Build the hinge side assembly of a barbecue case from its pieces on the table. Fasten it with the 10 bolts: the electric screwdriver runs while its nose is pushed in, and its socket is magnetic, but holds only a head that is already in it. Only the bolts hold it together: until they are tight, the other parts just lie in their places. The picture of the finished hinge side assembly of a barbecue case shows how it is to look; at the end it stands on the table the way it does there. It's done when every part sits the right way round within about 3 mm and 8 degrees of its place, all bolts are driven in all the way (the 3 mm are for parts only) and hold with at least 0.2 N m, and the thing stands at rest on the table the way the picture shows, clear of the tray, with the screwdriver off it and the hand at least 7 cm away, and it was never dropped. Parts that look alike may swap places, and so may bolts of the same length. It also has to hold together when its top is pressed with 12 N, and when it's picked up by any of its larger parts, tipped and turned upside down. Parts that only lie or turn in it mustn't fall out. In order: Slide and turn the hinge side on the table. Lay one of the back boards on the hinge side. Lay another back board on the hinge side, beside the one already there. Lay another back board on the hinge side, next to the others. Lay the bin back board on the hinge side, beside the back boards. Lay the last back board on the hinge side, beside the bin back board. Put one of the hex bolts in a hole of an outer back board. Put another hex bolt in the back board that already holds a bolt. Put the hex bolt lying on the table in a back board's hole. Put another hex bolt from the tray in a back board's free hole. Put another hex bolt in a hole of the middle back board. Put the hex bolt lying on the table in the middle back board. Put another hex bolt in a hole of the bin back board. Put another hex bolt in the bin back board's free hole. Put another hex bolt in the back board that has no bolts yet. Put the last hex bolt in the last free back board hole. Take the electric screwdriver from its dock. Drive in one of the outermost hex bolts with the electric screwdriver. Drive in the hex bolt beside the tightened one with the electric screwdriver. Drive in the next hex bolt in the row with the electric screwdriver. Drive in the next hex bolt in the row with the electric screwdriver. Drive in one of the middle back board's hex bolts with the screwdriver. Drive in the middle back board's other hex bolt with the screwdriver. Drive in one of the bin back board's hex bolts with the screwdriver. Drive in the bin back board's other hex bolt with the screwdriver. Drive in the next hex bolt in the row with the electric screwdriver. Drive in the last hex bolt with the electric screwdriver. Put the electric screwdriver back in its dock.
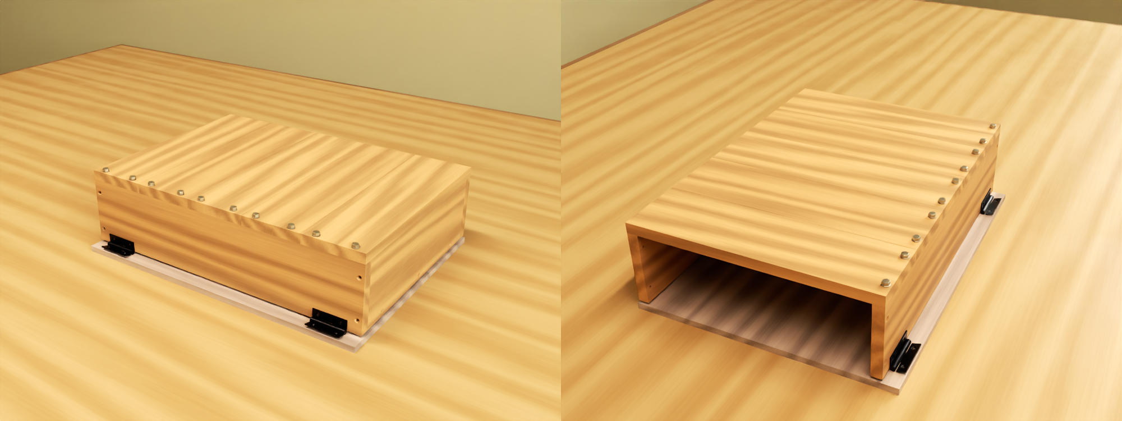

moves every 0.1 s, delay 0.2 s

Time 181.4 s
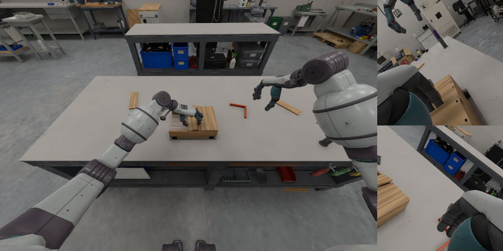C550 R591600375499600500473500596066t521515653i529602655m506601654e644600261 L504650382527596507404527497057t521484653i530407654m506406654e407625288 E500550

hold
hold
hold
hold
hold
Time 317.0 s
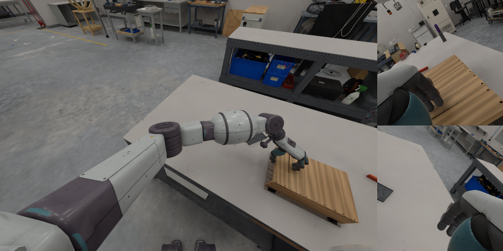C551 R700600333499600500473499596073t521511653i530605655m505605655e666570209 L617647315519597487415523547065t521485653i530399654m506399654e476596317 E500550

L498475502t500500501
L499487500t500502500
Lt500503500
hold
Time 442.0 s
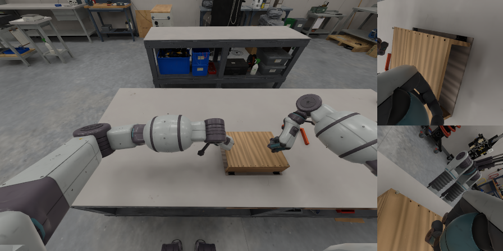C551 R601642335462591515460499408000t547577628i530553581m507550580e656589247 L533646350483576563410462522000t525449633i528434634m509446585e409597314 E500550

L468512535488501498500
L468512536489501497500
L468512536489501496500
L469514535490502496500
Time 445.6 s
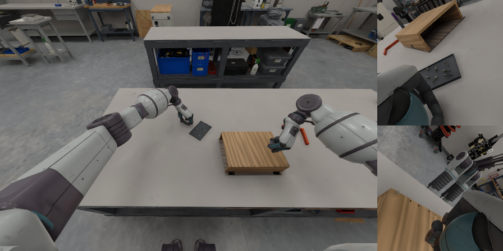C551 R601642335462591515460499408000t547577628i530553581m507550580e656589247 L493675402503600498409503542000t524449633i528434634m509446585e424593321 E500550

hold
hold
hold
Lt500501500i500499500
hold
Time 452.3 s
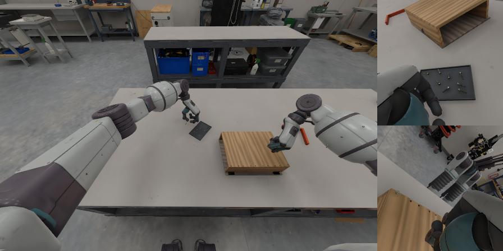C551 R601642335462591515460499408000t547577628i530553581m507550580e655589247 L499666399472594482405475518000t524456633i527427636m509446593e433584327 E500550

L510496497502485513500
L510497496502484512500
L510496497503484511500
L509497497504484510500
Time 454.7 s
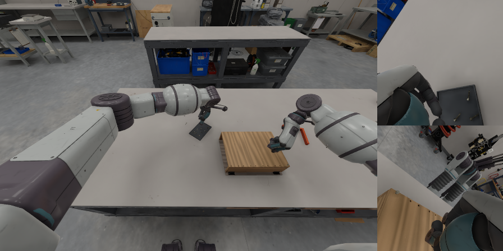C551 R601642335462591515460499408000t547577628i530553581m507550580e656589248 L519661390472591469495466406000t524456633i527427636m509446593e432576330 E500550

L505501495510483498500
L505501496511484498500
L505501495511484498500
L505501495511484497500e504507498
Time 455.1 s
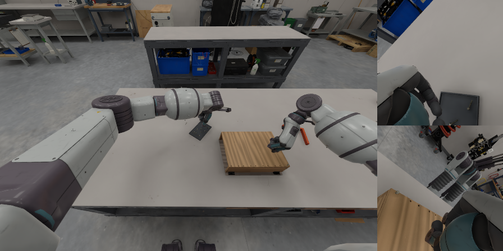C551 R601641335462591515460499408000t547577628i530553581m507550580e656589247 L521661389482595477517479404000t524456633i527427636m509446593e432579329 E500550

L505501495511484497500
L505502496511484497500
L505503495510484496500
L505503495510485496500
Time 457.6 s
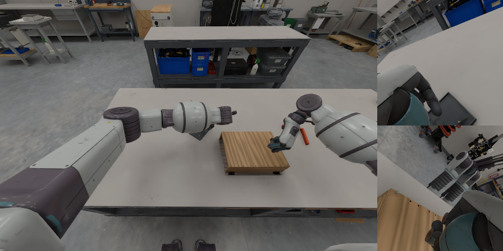C550 R601641335462591515460499408000t547577628i530553581m507550580e656589247 L527664387499600501558502419000t524456633i527427636m509446593e438588325 E500550

L509516507496502496500
L505512504498501498500
L502509502
L501505500e502499500
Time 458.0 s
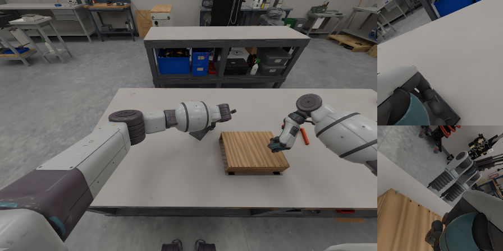C551 R601642335462591515460499408000t547577628i530553581m507550580e656589247 L532671390504600493556492417000t524456633i527427636m509446593e442591324 E500550

L500502500
hold
hold
hold
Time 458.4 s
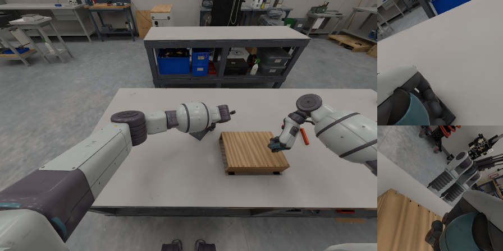C551 R601642335462591515460499408000t547577628i530553581m507550580e656589247 L532673391504600493556492417000t524456633i527427636m509446593e442591324 E500550

L500500500
L500501500
L500502500
L500503500
L500504500
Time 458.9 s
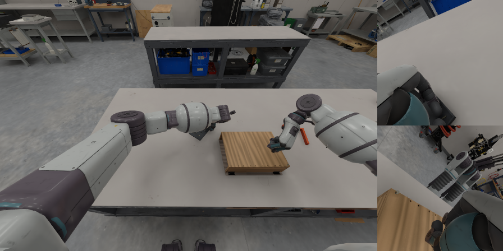C551 R601642335462591515460499408000t547577628i530553581m507550580e656589247 L532674391505600493556492417000t524456633i527427636m509446593e442591324 E500550

L500504500
L500500500
hold
hold
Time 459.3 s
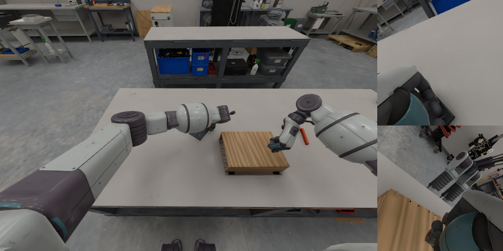C550 R601642335462591515460499408000t547577628i530553581m507550580e656589248 L532674391505600493556492417000t524455633i527428636m509446593e443592324 E500550

hold
Lt500501500
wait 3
L500501500
L500502500i500501500
Li500501499
Lt500497499i500503498m500500498
L500503500t500496499i500504498m500501496
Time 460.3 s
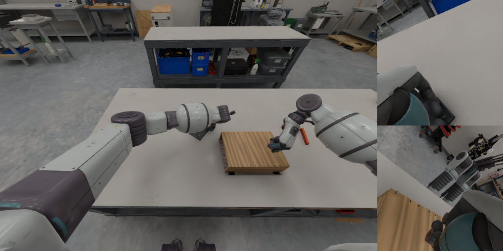C550 R601642335462591515460499408000t547577628i530553581m507550580e656589248 L532674391505600493556492417000t524456633i527428636m509446593e443592324 E500550

hold
Lm500500496
L500500500t500499500i500502500m500500496
Lt500499500m500500496
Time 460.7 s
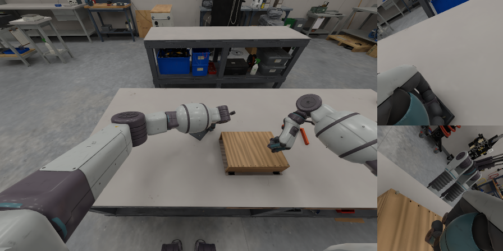C550 R601642335462591515460499408000t547577628i530553581m507550580e656589248 L532674391505600493556492417000t524452631i528432634m509447589e443592324 E500550

Lt500499500m500500496
Lt500498500i500502500m500500496
Lm500500496
Lt500501501i500499501m500500496
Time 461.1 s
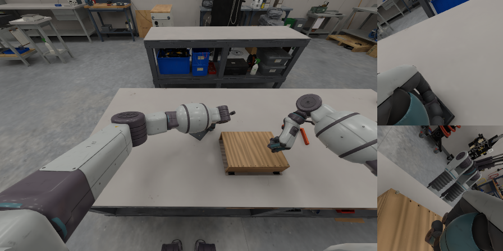C551 R601642335462591515460499408000t547577628i530553581m507550580e656589247 L532674391505600493556492417000t524452632i528433634m509446584e443592324 E500550

Li500498501m500499501
Lm500499505
L500501501t500499500i500501500m500499507
Lt500497499i500503499m500500504
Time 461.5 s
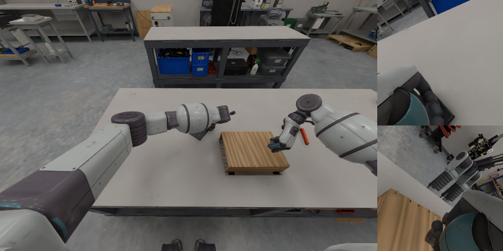C551 R601642335462591515460499408000t547577628i530553581m507550580e656589247 L532674391505600493556492417000t524452632i528432635m509446583e443592324 E500550

L500502501m500500498
Lt501497499
L500503500m500500496
Lm500500496
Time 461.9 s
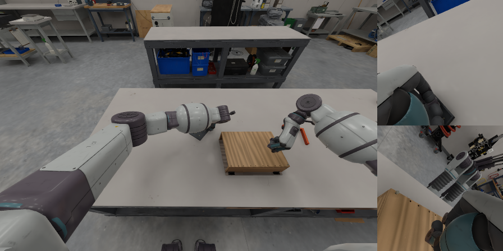C550 R601642335462591515460499408000t547577628i530553581m507550580e656589248 L532674391505600493556492417000t524451632i528433635m509446585e443592324 E500550

L500503500499500500500
Lm500499497
Lm500499498
Lm500499498
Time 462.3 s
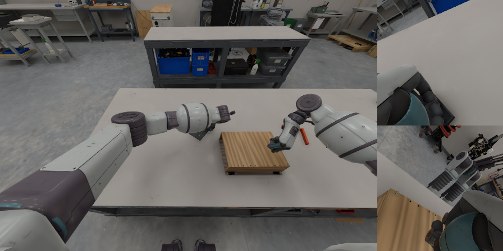C550 R601642335462591515460499408000t547577628i530553581m507550580e656589248 L532674391505600493556491417000t524451632i528433635m509445581e443592324 E500550

L500502500
hold
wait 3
Le507557465
L500502500501500500500
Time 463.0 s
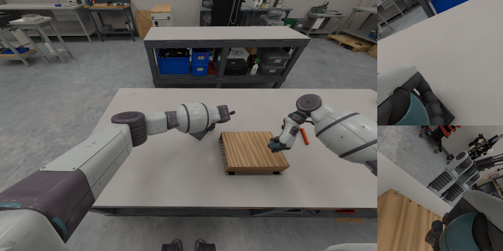C550 R601642335462591515460499408000t547577628i530553581m507550580e656589248 L532674391505600493556491417000t524451632i528433635m509444579e443592324 E500550

L494505499503499503500
L491502504507499505500m500500501
L493502505508500506500
L494503504507500505500m500500502
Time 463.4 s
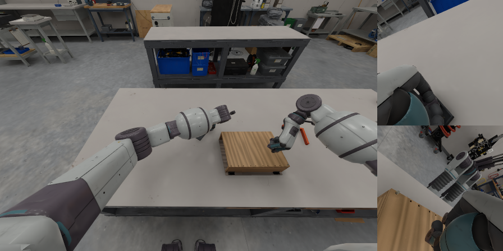C550 R601641335462591516460499408000t547577628i530553581m507550580e656589248 L531674392502600497556496417000t525450632i528433635m509444579e444606316 E500550

L496501502505500503500
Lm500500502
Lt500499500
Li500501500
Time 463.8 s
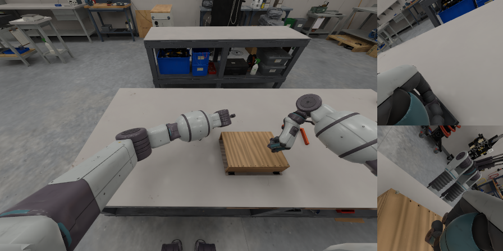C551 R601642335462591515460499408000t547577628i530553581m507550580e655589248 L529675393498600504556504417000t525450632i528434634m509444581e444606315 E500550

hold
hold
hold
Lt500501500i500499500
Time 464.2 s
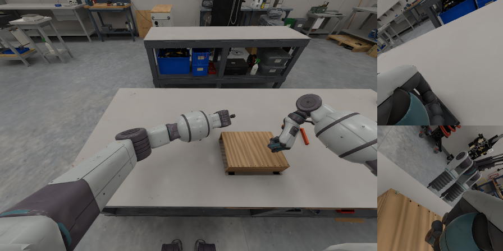C550 R601642335462591515460499408000t547577628i530553581m507550580e656589248 L529674393498600504556505417000t525450632i528434635m509444582e444606315 E500550

hold
hold
Lt500502500i500498500
Lt500503500i499497500
Lt500504500i499496500
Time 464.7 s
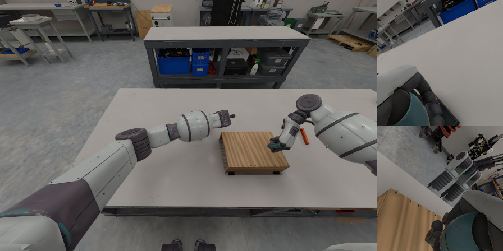C551 R601642335462591515460499408000t547577628i530553581m507550580e656589248 L529675393498600504556505417000t525451632i528433634m509444582e444606315 E500550

Li499498500
Li500499500
Lt500502501
hold
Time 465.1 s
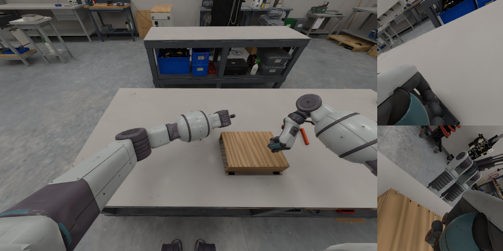C551 R601642335462591515460499408000t547577628i530553581m507550580e656589248 L529675393498600504556504417000t524454632i527430634m509444582e444606315 E500550

L499501500
hold
Lt500502502i500499501m499501511
L500501499t500500501i500500501
Lt500498500i500502500m500501506
Lt500496499i500503499m500500496
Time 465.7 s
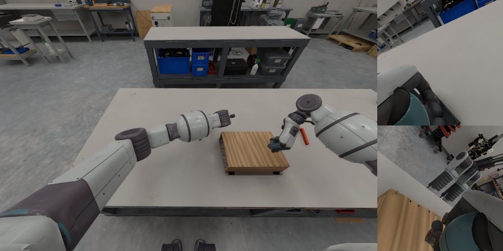C550 R601642335462591515460499408000t547577628i530553581m507550580e656589248 L529674393498600504556504417000t525454633i527429635m508446590e444606315 E500550

Li500503499m500500496
Lt500497499m500500496
Li500502500m500500496
hold
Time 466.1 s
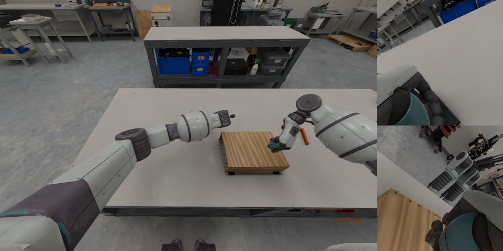C551 R601642335462591515460499408000t547577628i530553581m507550580e656589248 L529675393498600504556504417000t525451632i528432634m508446587e444606315 E500550

L500501500t500498500m500500496
Li500502500m500500496
Li500501500
Lm500499498e534571437
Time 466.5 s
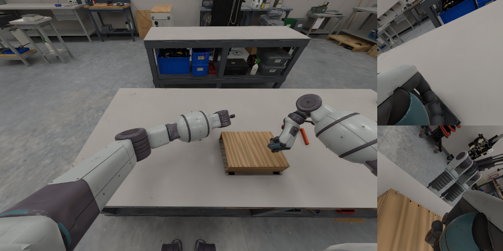C550 R601642335462591515460499408000t547577628i530553581m507550580e656589248 L529675393498600504556505417000t525450632i528433634m509446581e444606315 E500550

Lm500499500
L494505497t500498499i500502499
L491501499
L498494502500500503500t500499500i500501500m500500501
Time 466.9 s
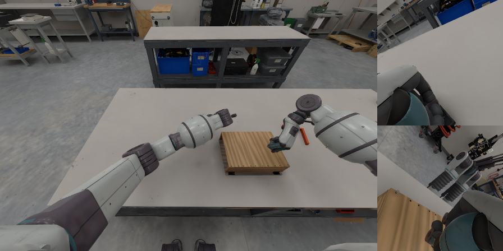C550 R601642335462591515460499408000t547577628i530553581m507550580e655589248 L529675392498600502556503417000t525450632i528434634m509445580e452624300 E500550

L501492501497500506500m500500502
L503489502494500510500e517482517
L505487501492500514500m500500502e521472524
L503487502491500514500e521469525
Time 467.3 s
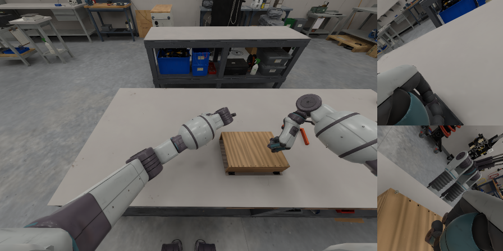C551 R601642335462591515460499408000t547577628i530553581m507550580e656589247 L529671393491600499556504417000t525450632i528433635m509445582e456621302 E500550

L503490502492500511500m500501502e519474519
L500495501495500507500
L500497501498500503500
hold
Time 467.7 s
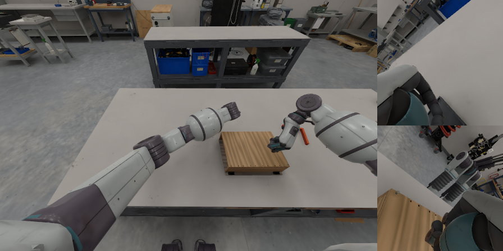C551 R601642335462591515460499408000t547577628i530553581m507550580e655589247 L529667393475596489555504416000t525450632i528433635m509446584e463611310 E500550

L500499500
Lm500500501
hold
hold
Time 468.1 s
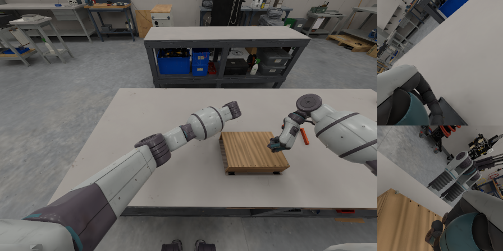C551 R601642335462591515460499408000t547577628i530553581m507550580e656589247 L529667393475596489555504417000t525450632i528433635m509446585e463610311 E500550

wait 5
L500499498499501500500e497497503
L500497493499503500500
L499493485498508500500e479496506
L498491475497513500500
L497486469496516500500e464501503
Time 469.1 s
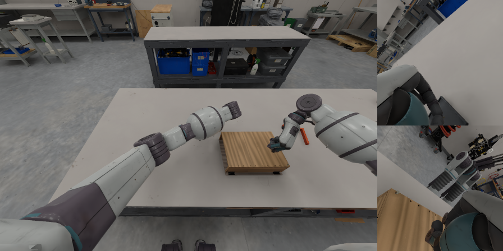C551 R601642335462591515460499408000t547577628i530553581m507550580e655589247 L529666391474596488552504415000t525450632i528433635m509446585e459610311 E500550

L498487463495518500500
L500486464495519501500
L502487465495519501500
L504487467496519501500e478498501
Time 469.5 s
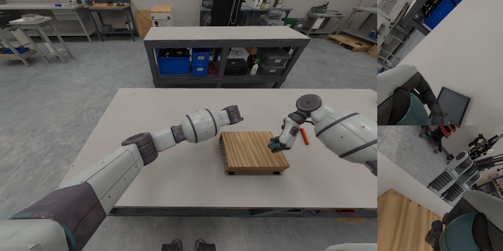C551 R601642335462591515460499408000t547577628i530553581m507550580e656589247 L528661378471595491531500405000t525450632i528433635m509446585e445611312 E500550

L505488469496519501500
L506488470497519502500
L507489470497519502500
L508489470498520502500e486494503
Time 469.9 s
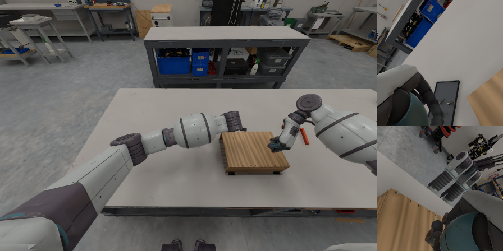C551 R601642335462591515460499408000t547577628i530553581m507550580e656589247 L530656365468594495504496400000t525450632i528433635m509446585e436610312 E500550

L509489471498520501500
L509490472499519501500
L510491473499519502500
L511491474500519502500i500501500
